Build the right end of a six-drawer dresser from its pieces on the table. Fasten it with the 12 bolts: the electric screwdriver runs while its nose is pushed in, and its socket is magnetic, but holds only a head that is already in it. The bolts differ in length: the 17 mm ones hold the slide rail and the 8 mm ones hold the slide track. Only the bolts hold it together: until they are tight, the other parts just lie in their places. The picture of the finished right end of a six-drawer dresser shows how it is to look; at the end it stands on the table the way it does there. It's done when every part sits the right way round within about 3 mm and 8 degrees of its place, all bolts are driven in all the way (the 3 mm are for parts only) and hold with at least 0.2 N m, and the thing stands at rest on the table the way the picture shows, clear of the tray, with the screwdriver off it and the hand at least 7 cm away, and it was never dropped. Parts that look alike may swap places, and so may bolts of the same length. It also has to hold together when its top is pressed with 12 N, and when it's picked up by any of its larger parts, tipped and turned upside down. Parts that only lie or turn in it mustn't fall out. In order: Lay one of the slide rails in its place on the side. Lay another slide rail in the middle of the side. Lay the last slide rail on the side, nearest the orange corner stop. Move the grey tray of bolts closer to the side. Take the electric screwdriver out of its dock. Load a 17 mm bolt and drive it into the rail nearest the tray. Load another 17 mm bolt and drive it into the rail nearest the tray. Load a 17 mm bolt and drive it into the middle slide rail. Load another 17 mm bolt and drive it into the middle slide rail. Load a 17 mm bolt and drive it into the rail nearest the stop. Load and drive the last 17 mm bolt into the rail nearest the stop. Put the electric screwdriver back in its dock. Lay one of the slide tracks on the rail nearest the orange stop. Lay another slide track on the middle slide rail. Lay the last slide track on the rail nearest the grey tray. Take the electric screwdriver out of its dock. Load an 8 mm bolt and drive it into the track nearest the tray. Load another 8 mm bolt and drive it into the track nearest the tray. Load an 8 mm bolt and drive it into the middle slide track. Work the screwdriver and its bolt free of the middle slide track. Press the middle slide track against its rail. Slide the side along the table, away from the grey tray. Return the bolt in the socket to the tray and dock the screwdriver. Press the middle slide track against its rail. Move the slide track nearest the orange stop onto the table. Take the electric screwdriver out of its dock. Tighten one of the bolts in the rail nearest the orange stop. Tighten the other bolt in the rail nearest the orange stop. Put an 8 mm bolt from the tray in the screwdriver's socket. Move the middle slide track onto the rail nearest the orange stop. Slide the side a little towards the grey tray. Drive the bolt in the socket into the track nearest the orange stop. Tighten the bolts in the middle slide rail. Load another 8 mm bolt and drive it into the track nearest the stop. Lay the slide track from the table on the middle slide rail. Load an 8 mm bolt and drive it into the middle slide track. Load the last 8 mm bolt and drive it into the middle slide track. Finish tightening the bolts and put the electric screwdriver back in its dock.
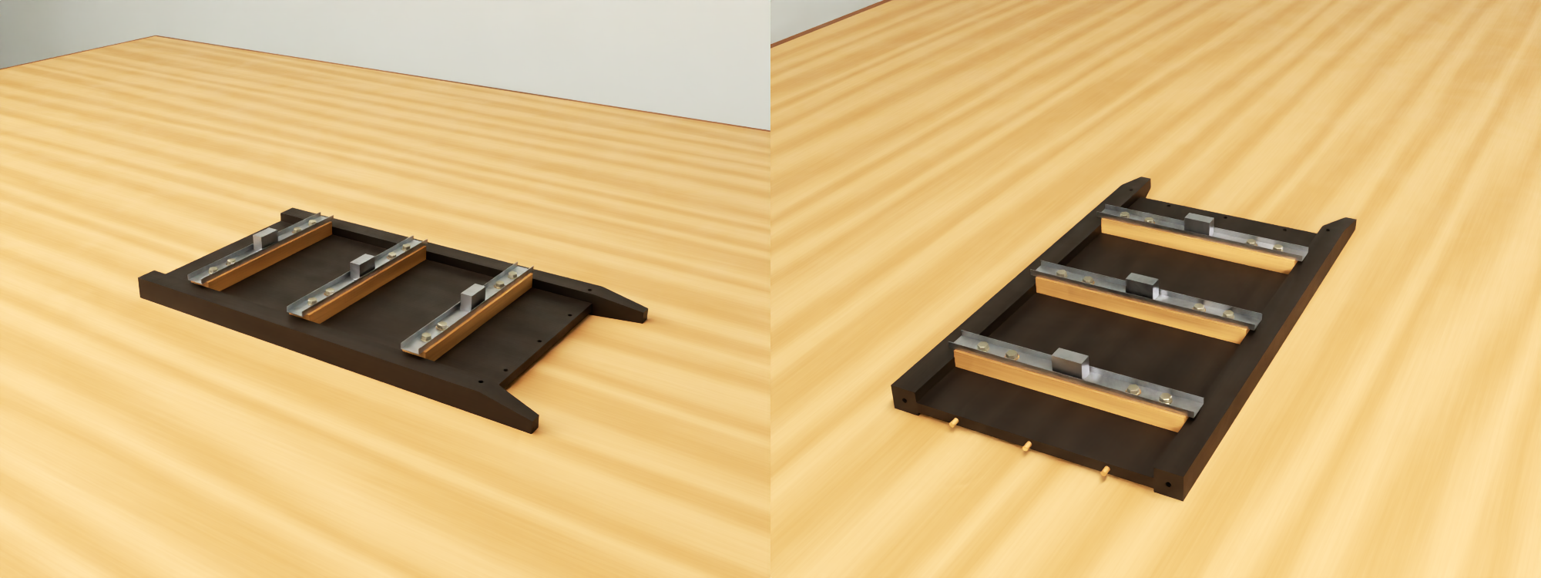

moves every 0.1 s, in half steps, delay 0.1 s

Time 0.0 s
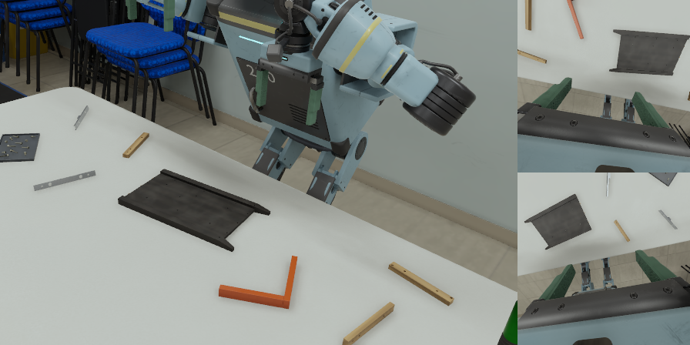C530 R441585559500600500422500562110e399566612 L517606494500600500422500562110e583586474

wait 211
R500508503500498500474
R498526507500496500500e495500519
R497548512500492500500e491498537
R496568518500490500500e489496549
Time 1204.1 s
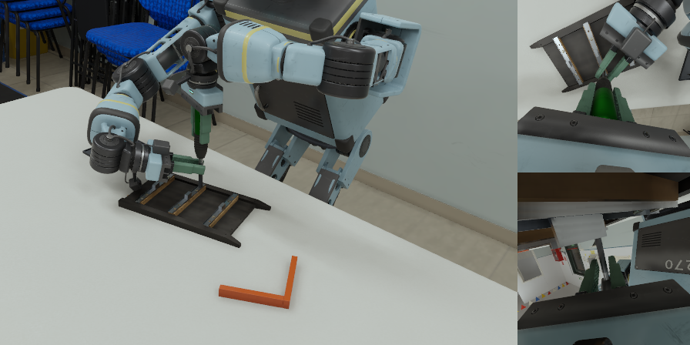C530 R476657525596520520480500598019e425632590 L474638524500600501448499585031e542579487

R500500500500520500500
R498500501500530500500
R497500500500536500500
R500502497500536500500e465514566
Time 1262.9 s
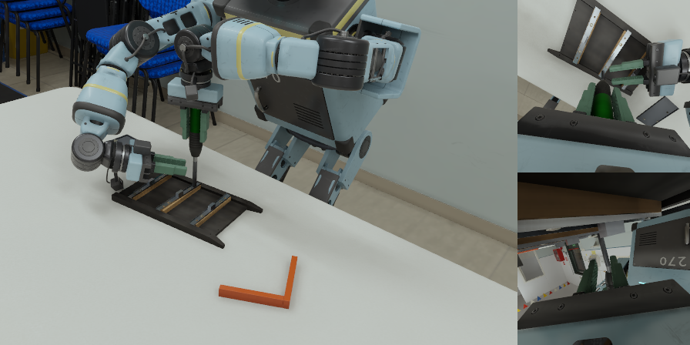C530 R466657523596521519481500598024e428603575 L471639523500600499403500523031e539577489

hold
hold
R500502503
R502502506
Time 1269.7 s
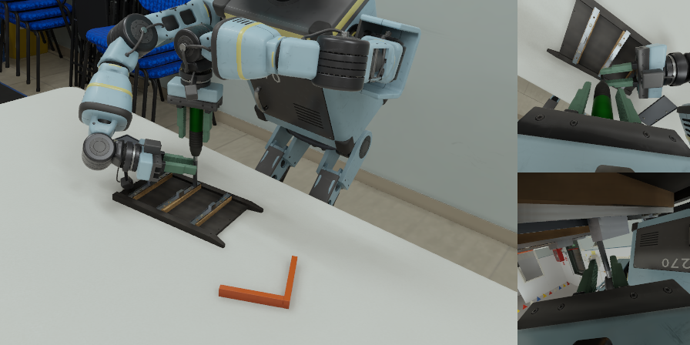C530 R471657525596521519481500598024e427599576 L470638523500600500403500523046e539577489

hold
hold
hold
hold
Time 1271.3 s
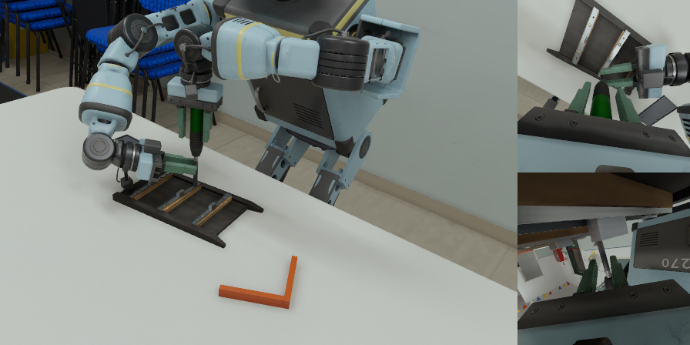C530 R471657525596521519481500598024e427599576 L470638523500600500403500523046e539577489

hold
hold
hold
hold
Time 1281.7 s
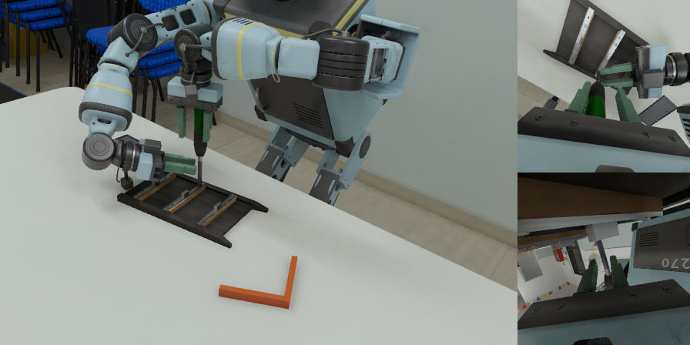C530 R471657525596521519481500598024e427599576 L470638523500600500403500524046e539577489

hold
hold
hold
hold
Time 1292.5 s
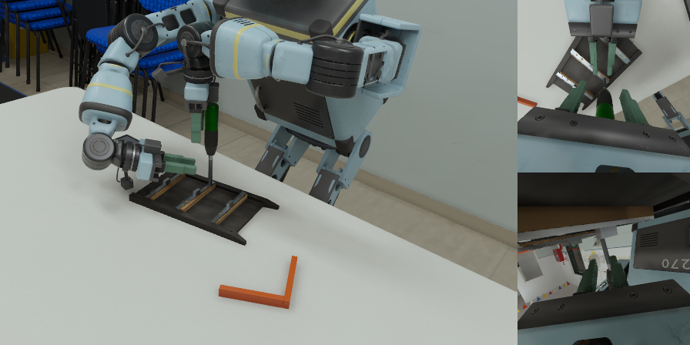C530 R471657525596521519481500598024e427599576 L472638527501600496505504600062e537580489

L500498500502542499500
L500498500500542497500
L500500500499540498500
L500500500500536500500
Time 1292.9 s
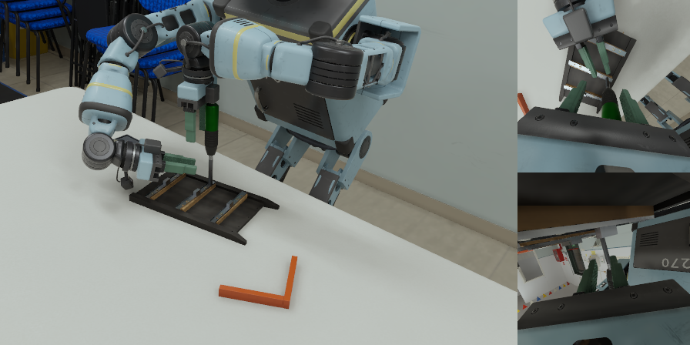C530 R471657525596521519481500598024e427599576 L472638527502600496536503593062e537581489

L502500499500528500500
hold
L500500500500504500500
hold
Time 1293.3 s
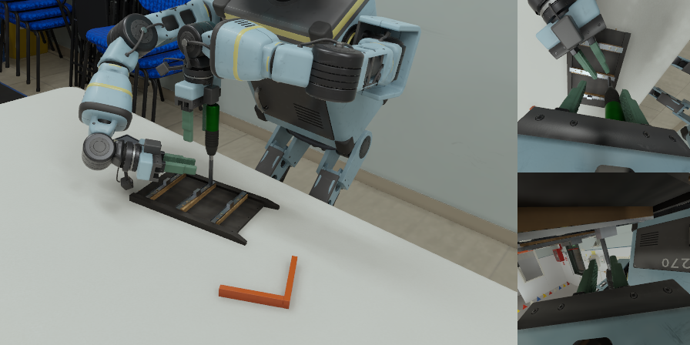C530 R471657525596521519481500598024e427599576 L472638527501600495550504586062e537582489

hold
hold
hold
hold
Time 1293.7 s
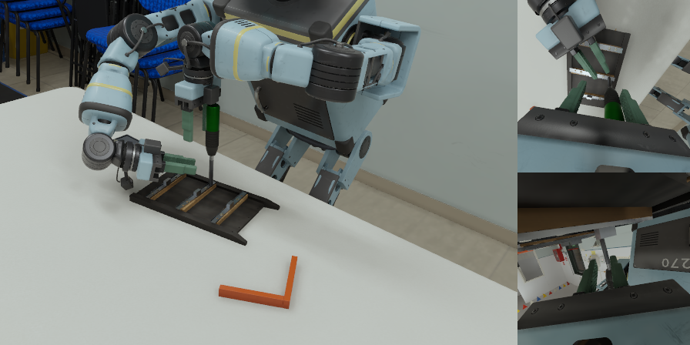C530 R471657525596521519481500598024e427599576 L472638527501600495551503586062e537582489

hold
hold
hold
hold
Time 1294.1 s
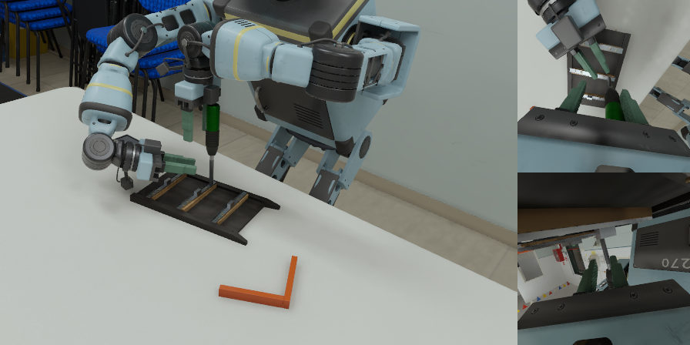C530 R471657525596521519481500598024e427599576 L472638527501600495551504586062e537582489

hold
hold
hold
hold
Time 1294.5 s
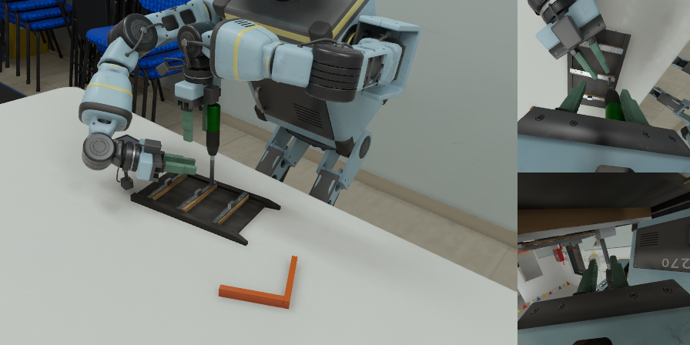C530 R471657525596521519481500598024e427599576 L472638527501600495551503586062e537582489

hold
hold
hold
hold
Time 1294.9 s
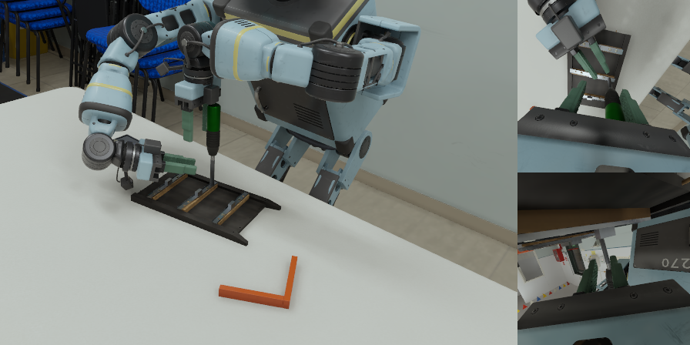C530 R471657525596521519481500598024e427599576 L472638527501600495551503586062e537582489

hold
hold
hold
hold
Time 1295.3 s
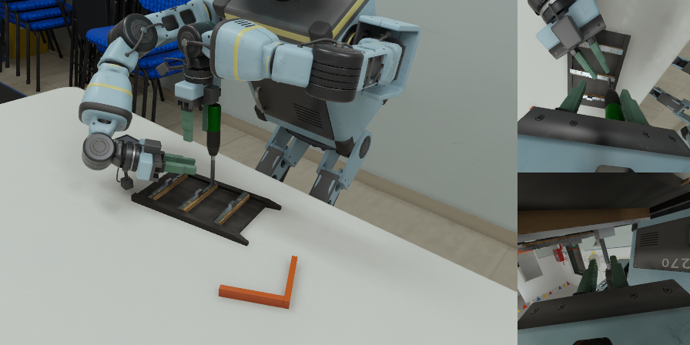C530 R471657525596521519481500598024e427599576 L472638527501600495551503586062e537582489

hold
hold
hold
hold
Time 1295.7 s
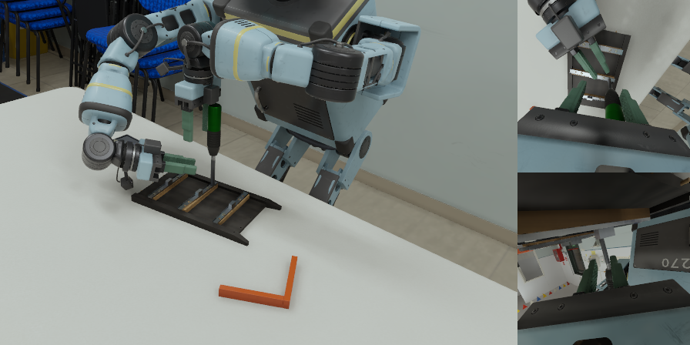C530 R471657525596521519481500598024e427599576 L472638527501600495551503586062e537582489

hold
hold
hold
hold
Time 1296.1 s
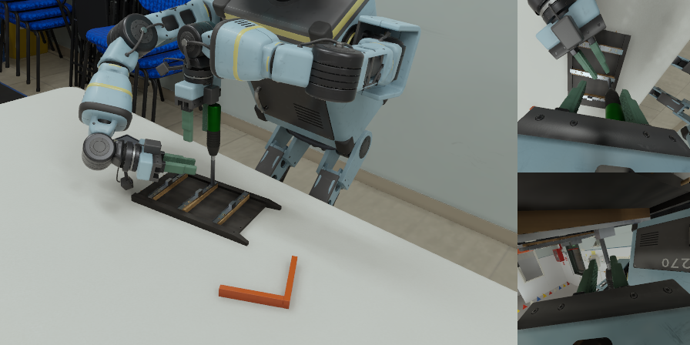C530 R471657525596521519481500598024e427599576 L472638527501600495551503586062e537582489

hold
hold
hold
hold
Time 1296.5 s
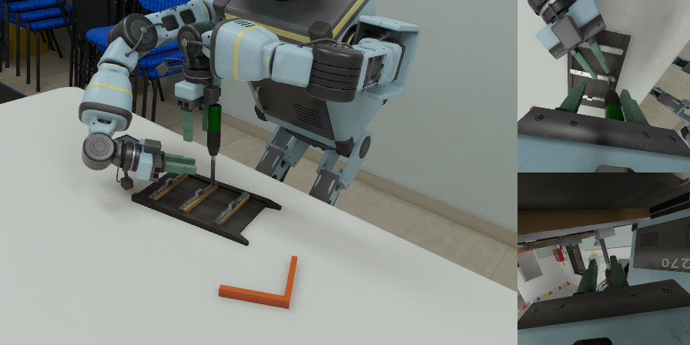C530 R471657525596521519481500598024e427599576 L472638527501600495551503586062e537582489

hold
hold
hold
hold
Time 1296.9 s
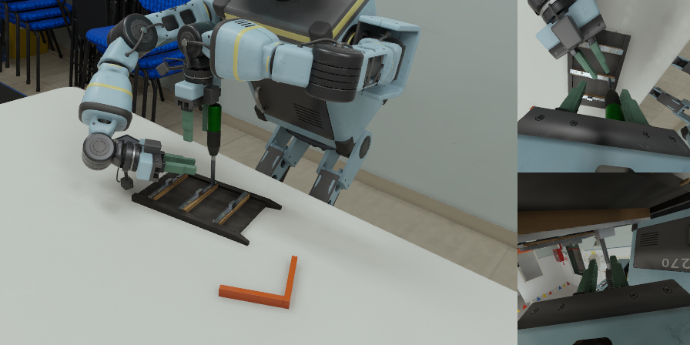C530 R471657525596521519481500598024e427599576 L472638527501600495551503586062e537582489

hold
hold
hold
hold
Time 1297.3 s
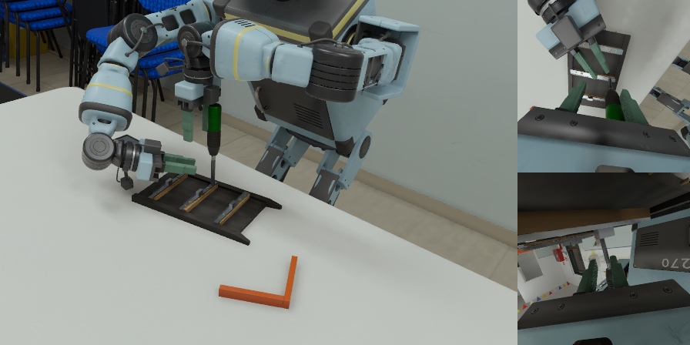C530 R471657525596521519481500598024e427599576 L472638527501600495551503586062e537582489

hold
hold
hold
hold
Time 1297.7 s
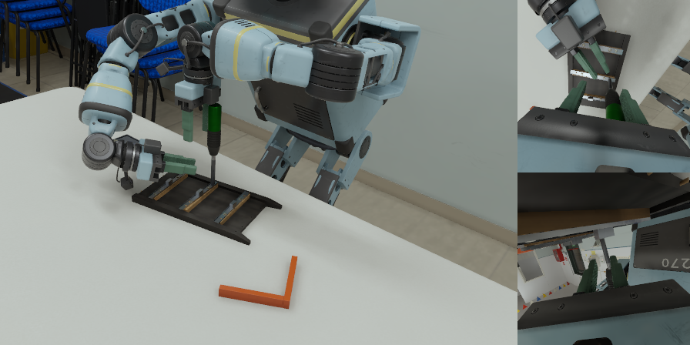C530 R471657525596521519481500598024e427599576 L472638527501600495551503586062e537582489

hold
hold
hold
hold
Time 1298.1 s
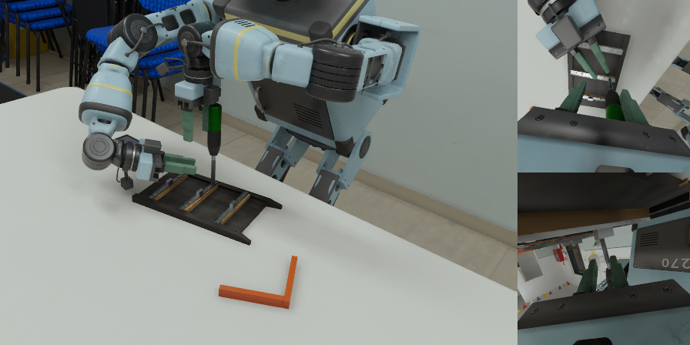C530 R471657525596521519481500598024e427599576 L472638527501600495551503586062e537582489

hold
hold
hold
hold
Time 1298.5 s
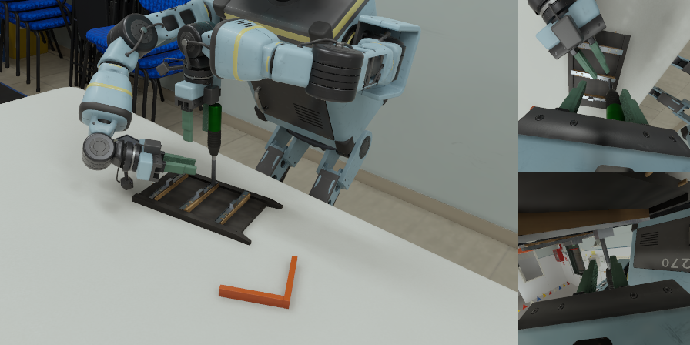C530 R471657525596521519481500598024e427599576 L472638527501600495551503586062e537582489

hold
hold
hold
hold
